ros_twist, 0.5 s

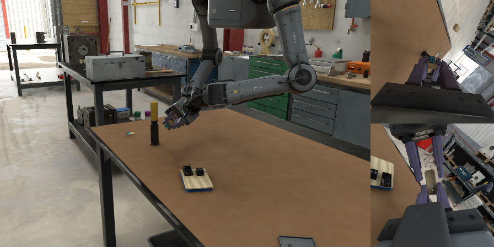R 331 -25 169, 75 65 -12, 51 -44 74, 21. L 331 9 189, 21 -77 -61, 51 -45 74, 36. Base. Camera 944 1218 594, -47 -84 -29, -87 49 1

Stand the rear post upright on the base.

right_twist: {linear: {x: 0.000, y: 0.000, z: 0.000}, angular: {x: 0.00, y: 0.00, z: 0.00}}
right_gripper: {position: 0.013}
left_twist: {linear: {x: 0.001, y: -0.006, z: -0.004}, angular: {x: 0.00, y: 0.00, z: 0.00}}
left_gripper: {position: 0.036}
cmd_vel: {linear: {x: 0.000, y: 0.000}, angular: {z: 0.000}}
